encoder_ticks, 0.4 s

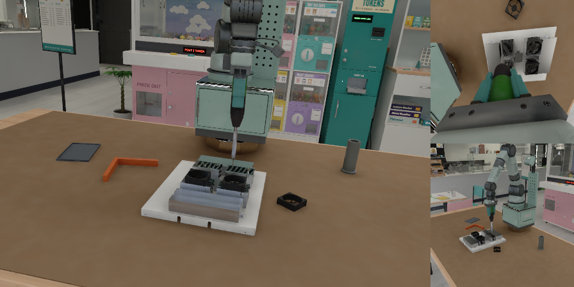R joints -21 16 -9 133 6 31 92, 328 47 239, 0 1 -100, 100 9 0, 37. Camera 1210 152 428, -93 -17 -33, -20 98 7
1811,2234,1946,3558,2111,2402,3100,37

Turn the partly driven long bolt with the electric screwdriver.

1846,2233,1987,3557,2085,2403,2938,0
